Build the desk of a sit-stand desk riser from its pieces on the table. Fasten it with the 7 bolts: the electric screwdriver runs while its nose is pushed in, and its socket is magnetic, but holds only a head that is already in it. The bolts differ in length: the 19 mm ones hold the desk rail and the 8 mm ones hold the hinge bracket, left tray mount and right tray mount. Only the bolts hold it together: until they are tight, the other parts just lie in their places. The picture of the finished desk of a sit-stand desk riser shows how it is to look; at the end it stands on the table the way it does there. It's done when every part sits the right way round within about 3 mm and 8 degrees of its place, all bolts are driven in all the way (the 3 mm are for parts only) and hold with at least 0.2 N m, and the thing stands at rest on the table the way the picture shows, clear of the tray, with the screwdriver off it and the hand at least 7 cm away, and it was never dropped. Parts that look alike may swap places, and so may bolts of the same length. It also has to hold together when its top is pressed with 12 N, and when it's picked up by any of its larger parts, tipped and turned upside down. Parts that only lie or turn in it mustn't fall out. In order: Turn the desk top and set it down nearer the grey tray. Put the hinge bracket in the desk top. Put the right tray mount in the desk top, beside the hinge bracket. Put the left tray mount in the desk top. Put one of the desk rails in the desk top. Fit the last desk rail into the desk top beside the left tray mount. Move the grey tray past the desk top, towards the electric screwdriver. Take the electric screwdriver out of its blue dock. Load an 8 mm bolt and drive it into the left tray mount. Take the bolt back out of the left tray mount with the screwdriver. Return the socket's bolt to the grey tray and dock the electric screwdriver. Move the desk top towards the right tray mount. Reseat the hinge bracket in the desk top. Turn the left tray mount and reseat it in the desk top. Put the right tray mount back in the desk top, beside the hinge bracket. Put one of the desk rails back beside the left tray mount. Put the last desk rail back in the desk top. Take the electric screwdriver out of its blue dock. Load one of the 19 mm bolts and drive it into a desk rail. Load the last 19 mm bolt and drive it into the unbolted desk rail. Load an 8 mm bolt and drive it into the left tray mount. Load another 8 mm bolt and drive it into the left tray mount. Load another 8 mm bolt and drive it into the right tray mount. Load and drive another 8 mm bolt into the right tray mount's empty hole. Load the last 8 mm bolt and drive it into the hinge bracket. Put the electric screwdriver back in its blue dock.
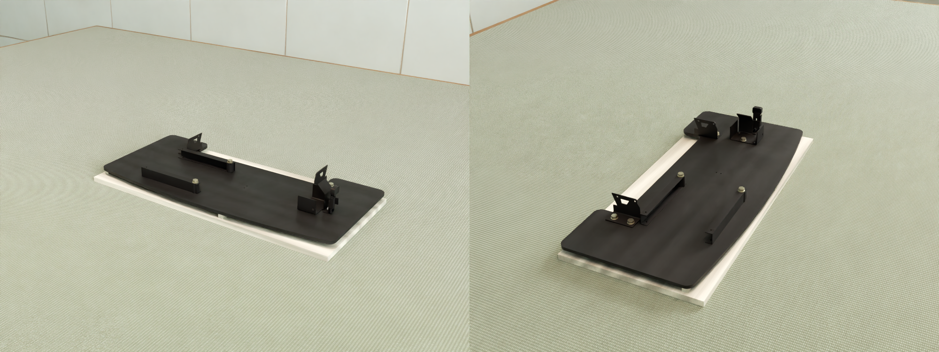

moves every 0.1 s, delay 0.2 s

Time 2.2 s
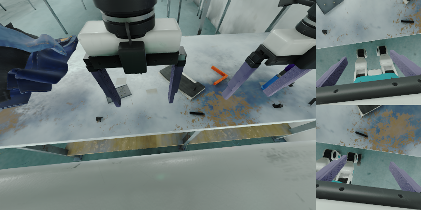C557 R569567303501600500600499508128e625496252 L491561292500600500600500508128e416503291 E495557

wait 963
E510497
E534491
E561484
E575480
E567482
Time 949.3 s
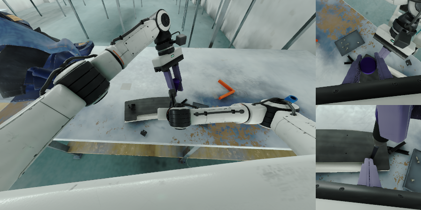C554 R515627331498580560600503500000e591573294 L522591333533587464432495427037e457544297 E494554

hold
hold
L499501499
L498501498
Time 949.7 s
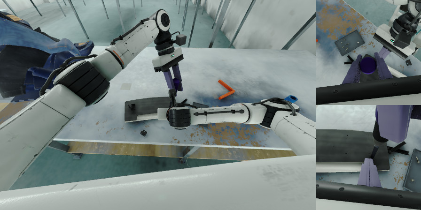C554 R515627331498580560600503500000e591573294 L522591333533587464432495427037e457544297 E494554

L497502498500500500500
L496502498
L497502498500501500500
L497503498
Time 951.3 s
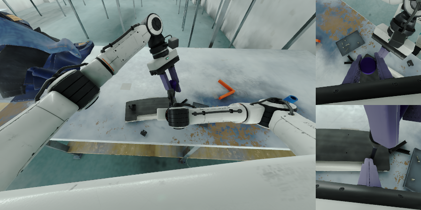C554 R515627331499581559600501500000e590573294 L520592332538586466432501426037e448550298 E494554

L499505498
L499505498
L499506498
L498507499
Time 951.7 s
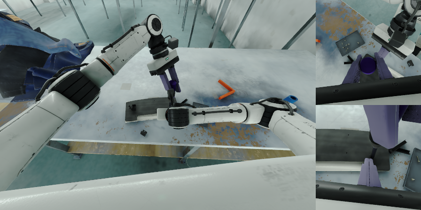C554 R515627331499581559600501500000e590573294 L520593332538586466432501426037e449550298 E494554

L498506499
hold
hold
hold
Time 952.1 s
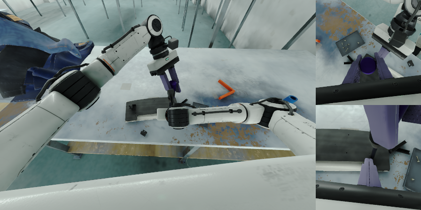C554 R515627331500581559600501500000e590573294 L520593332539585465432501426037e449550298 E494554

hold
hold
hold
hold
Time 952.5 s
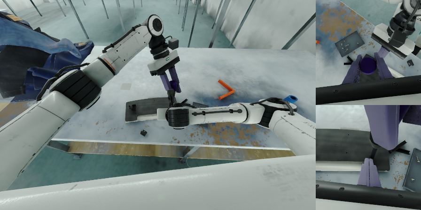C554 R515627331499581559600501500000e590573294 L520593332538585465431501428037e449550298 E494554

L497505500
L497503500
L498502500
L499501499
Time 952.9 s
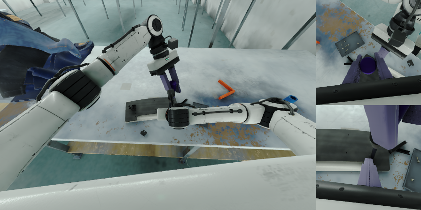C554 R515627331499581559600501501000e590573294 L520593332539585464431501427037e449550298 E494554

hold
L498502499
hold
hold
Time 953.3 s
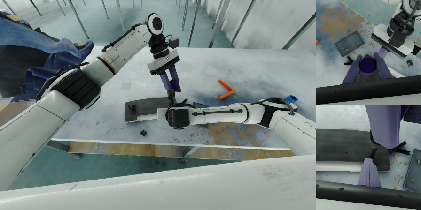C554 R514627331499581559600501501000e590573294 L520592332538586465431500428037e449549298 E494554

hold
hold
hold
hold
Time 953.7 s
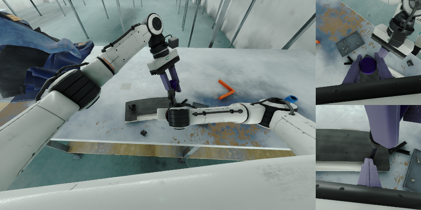C554 R515627331499581559600501501000e591573294 L520592332538585465431501427037e449550298 E494554

L498502499
L498501499
hold
L498501500
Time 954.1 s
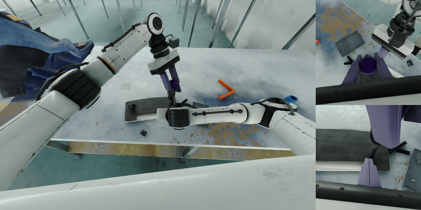C554 R514627331499581559600501501000e590573294 L520592332538586465431500427037e449549298 E494554

L499500499
L499499499
L498499499
L498498499
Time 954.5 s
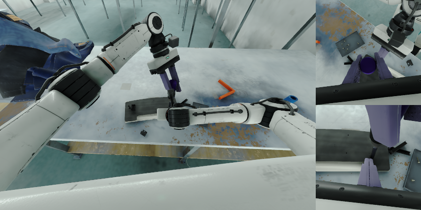C554 R514627331498580559600501501000e591573294 L520592332538586465431500427037e449549298 E494554

L498497499
L498496499
L499496499
L499495498
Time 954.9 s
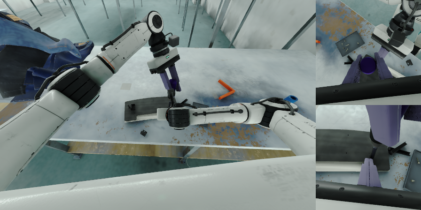C554 R514626331498580560600502501000e591573294 L520591332538586465431501427037e449549298 E494554

L499494498
L499493499
hold
hold
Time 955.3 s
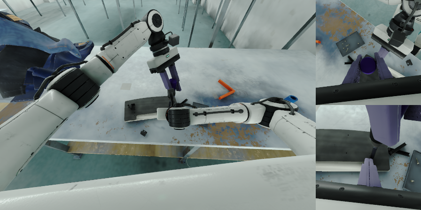C554 R514626331498580561600502501000e591573294 L520590332538586465431501427037e449549298 E494554

L499495498
hold
hold
hold
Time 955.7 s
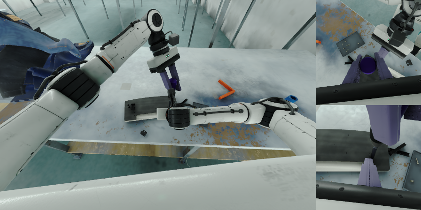C554 R514625331498579561600502501000e591573294 L520590332538586465431501427037e449549298 E494554

hold
hold
hold
hold
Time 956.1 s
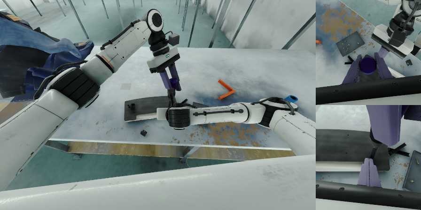C554 R514625331498579561600502501000e591573294 L520590332538586465431501427037e449549298 E494554

hold
hold
hold
hold
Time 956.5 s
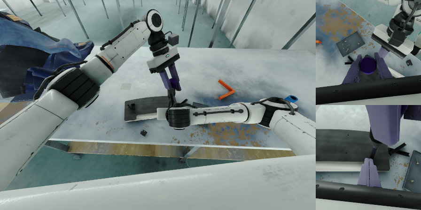C554 R514626331498580561600502501000e591573294 L520590332538586465431501427037e449549298 E494554

hold
hold
hold
hold
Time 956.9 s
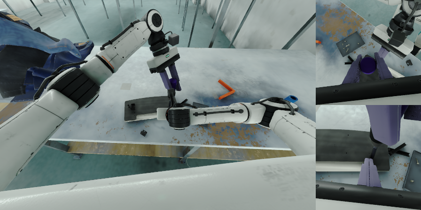C554 R514625331498579561600502501000e591573294 L520590332538586465431501427037e449549298 E494554

hold
hold
hold
hold
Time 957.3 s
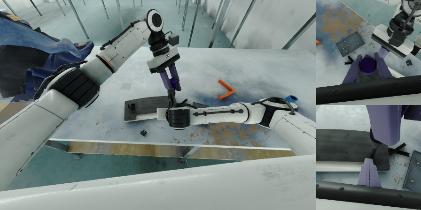C554 R514626331498579561600502501000e591573294 L520590332538586465431501427037e449549298 E494554

hold
hold
hold
hold
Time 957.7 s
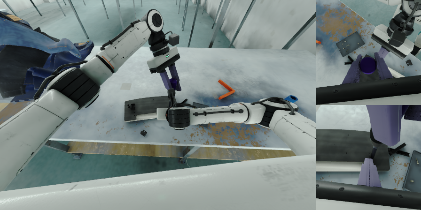C554 R514626331498579561600502501000e591573294 L520590332538586465431501427037e449549298 E494554

hold
hold
hold
hold
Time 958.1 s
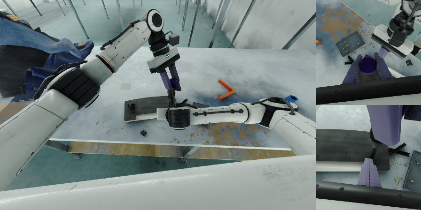C554 R514625331498579561600502501000e591573294 L520590332538586465431501427037e449549298 E494554

hold
hold
hold
hold
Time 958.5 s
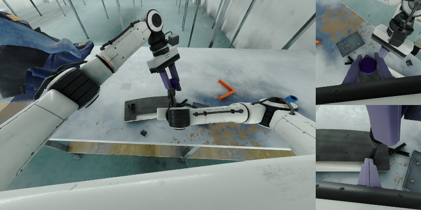C554 R514626331498580561600502501000e591573294 L520590332538586465431501427037e449549298 E494554

hold
hold
hold
hold
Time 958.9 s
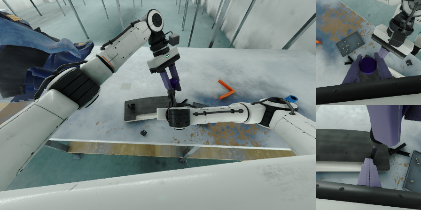C554 R514626331498580561600502501000e591573294 L520590332538586465431501427037e449549298 E494554

hold
hold
hold
hold
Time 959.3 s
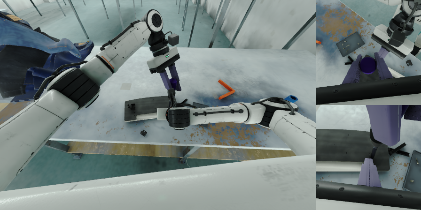C554 R514626331498580561600502501000e591573294 L520590332538586465431501427037e449549298 E494554

hold
hold
hold
hold
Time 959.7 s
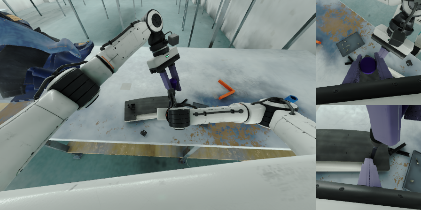C554 R514626331498580561600502501000e591573294 L520590332538586465431501427037e449549298 E494554

hold
hold
hold
hold
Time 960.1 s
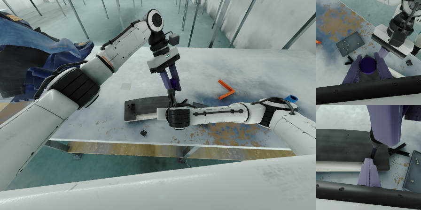C554 R514626331498579561600502501000e591573294 L520590332538586465431501427037e449549298 E494554

hold
hold
hold
hold
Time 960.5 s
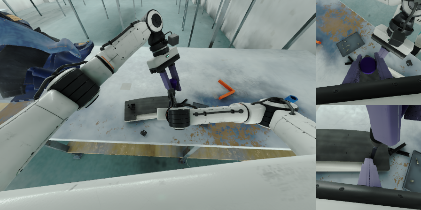C554 R514626331498580561600502501000e591573294 L520590332538586465431501427037e449549298 E494554

hold
hold
hold
hold
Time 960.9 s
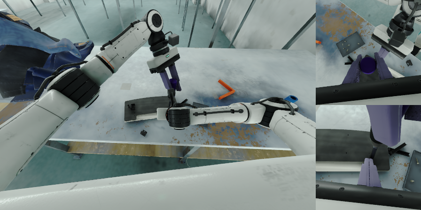C554 R514626331498580561600502501000e591573294 L520590332538586465431501427037e449549298 E494554

hold
hold
hold
hold
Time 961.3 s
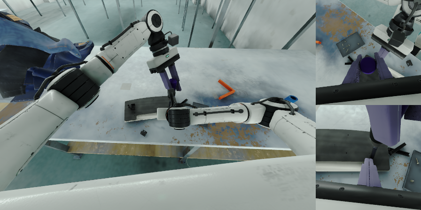C554 R514626331498580560600502501000e591573294 L520590332538585465431501427037e449549298 E494554

hold
hold
hold
hold
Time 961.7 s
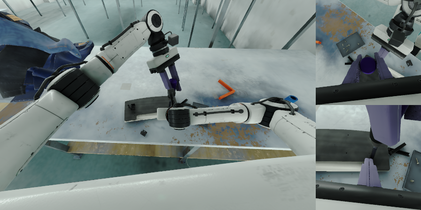C554 R514626331498580561600502501000e591573294 L520590332538585465431501427037e449549298 E494554

hold
hold
hold
hold
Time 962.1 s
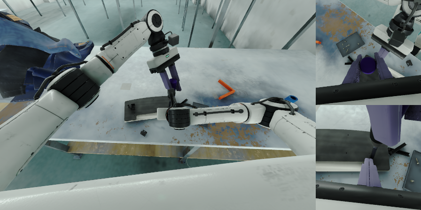C554 R514626331498580561600502501000e591573294 L520590332538586465431501427037e449549298 E494554

hold
hold
hold
hold
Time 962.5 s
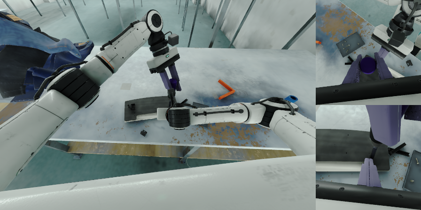C554 R514626331498580560600502501000e591573294 L520590332538585465431501427037e449549298 E494554

hold
hold
hold
hold
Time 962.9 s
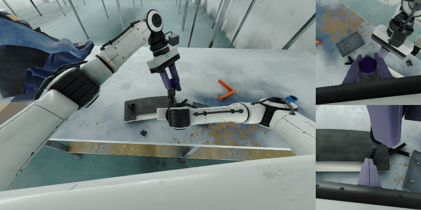C554 R514626331498580560600502501000e591573294 L520590332538586465431501427037e449549298 E494554

hold
R502505499
R502506499
R502507498
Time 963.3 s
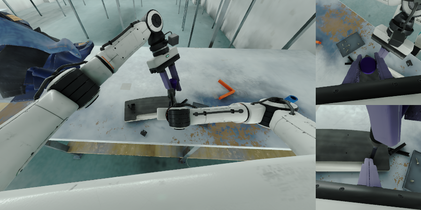C554 R514626331498580561600502501000e591573294 L520590332538586465431501427037e449549298 E494554

R502508498
R502508498
R502509498
R503510498
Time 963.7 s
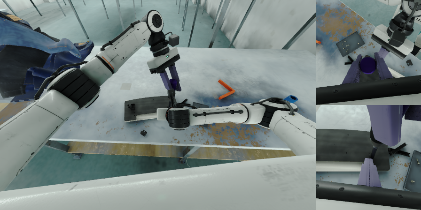C554 R514626332498579561600502501000e591573294 L520591332538586465431501427037e449549298 E494554

hold
R503510498
hold
R503510497
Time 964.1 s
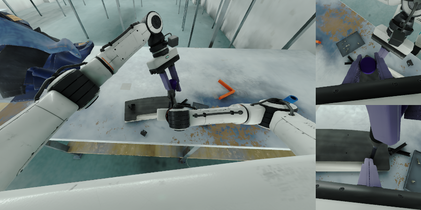C554 R514627332498579561600502501000e591573294 L520591332539586465431501427037e448550298 E494554

R503510497
R503509497
R504509497
R503509497
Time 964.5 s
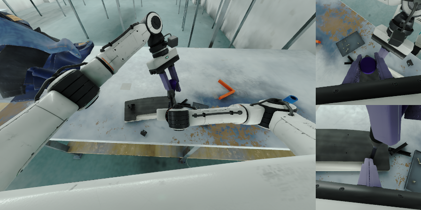C554 R514627332498579561600502501000e591574294 L520591332538586465431501427037e448550298 E494554

R503510498
R503509497
hold
R503510497
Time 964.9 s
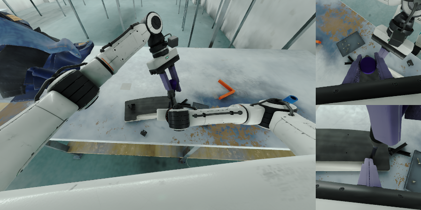C554 R514627332498579561600502501000e591574294 L520591332539586466431502427037e448550298 E494554

R503509498
hold
hold
R503510497
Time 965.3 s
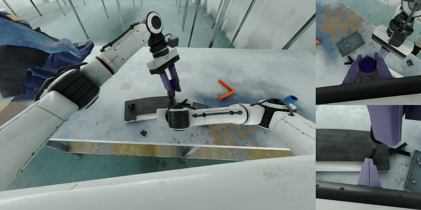C554 R514627332498579561600502501000e591574294 L520591332539586465431501427037e448550298 E494554

hold
R503509497
hold
hold
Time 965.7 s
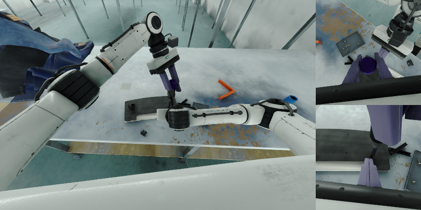C554 R514627332498579561600502501000e591574294 L520591332539585465431502427037e448550298 E494554

hold
hold
hold
hold
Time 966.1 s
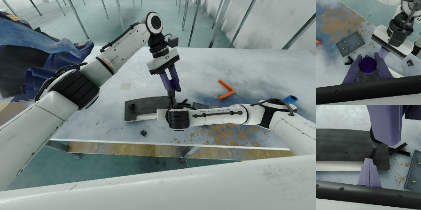C554 R514627332498579561600502501000e591574294 L520591332539585465431502427037e448550298 E494554

hold
hold
hold
hold
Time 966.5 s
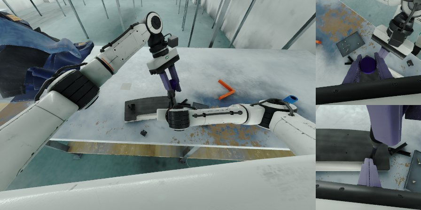C554 R514627332498579561600502501000e591574294 L520591332539585465431502427037e448550298 E494554

hold
hold
hold
hold
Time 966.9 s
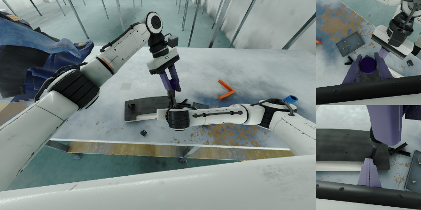C554 R514627332498579561600502501000e591574294 L520591332539585465431501427037e448550298 E494554

hold
hold
hold
hold
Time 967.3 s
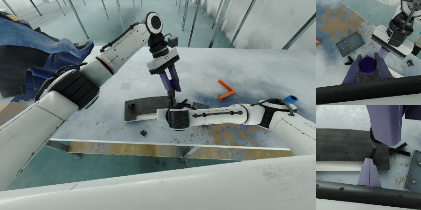C554 R514627332498579561600502501000e591574294 L520591332539585465431502427037e448550298 E494554

hold
hold
hold
hold
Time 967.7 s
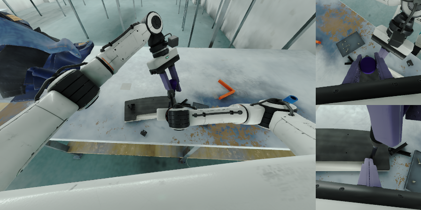C554 R514627332498579561600502501000e591574294 L520591332539585465431502427037e448550298 E494554

hold
hold
hold
hold
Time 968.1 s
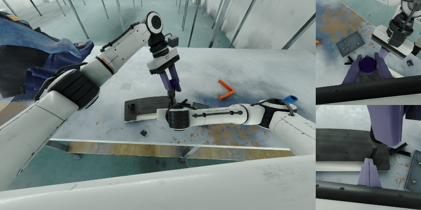C554 R514627332498579561600502501000e591574294 L520591332538586465431501427037e448550298 E494554

hold
hold
hold
hold
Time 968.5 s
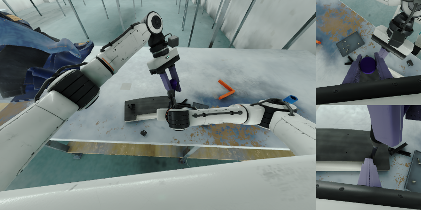C554 R514627332498579561600502501000e591574294 L520591332538586465431502427037e448550298 E494554

hold
hold
hold
hold
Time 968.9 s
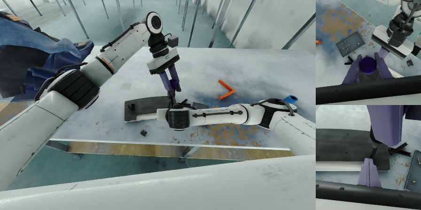C554 R514627332498579561600502501000e591574294 L520591332539585465431501427037e448550298 E494554

hold
hold
hold
hold
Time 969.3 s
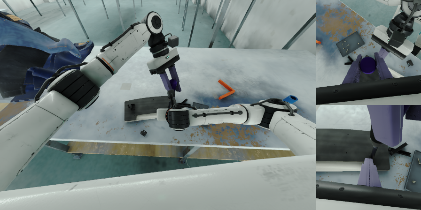C554 R514627332497579561600502501000e591574294 L520591332538586465431501427037e448550298 E494554

hold
hold
hold
hold
